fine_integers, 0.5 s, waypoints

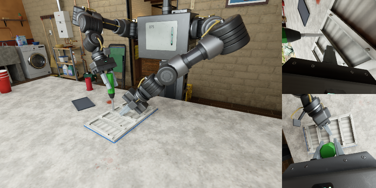R 573 -17 157, 2 45 -89, 100 -5 0, 31. L 579 34 31, 23 -67 -70, -22 66 -71, 0. Base. Camera 1031 457 388, -75 -52 -40, -56 83 -3
57333,-1712,15709,-20212,-19135,-4769,3081,57906,3447,3141,-4533,27486,-11504,0,0,0,0

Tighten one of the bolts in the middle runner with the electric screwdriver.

57441,-1774,15179,-20209,-19123,-4750,0,57960,3366,2608,-4560,27566,-11430,12,0,-1,4
